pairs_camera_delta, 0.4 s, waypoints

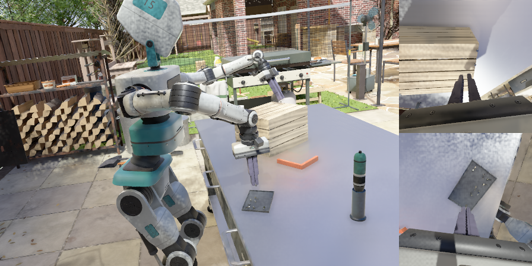R 210 184 1275, 16 92 36, -98 20 -7, 2. L 442 -194 1820, 46 88 -7, 67 -30 68, 12. Base. Camera 1380, -11 -95 -29

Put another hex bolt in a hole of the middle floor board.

R: position x=+13 y=-32 z=+21 rotation rx=+6.1 ry=-21.4 rz=-17.2 grip=-1 | L: position x=-30 y=+19 z=-87 rotation rx=+4.6 ry=+15.0 rz=+6.7 | base forward=+0 left=+0 turn_left=+0.0
